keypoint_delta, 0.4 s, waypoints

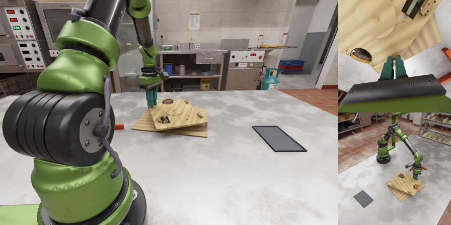R -79 256 645, 0 100 0, -57 0 -82, 11. Camera 314, -1 43 90, 100 1 0

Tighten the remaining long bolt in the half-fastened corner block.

R502500502481501506518501495
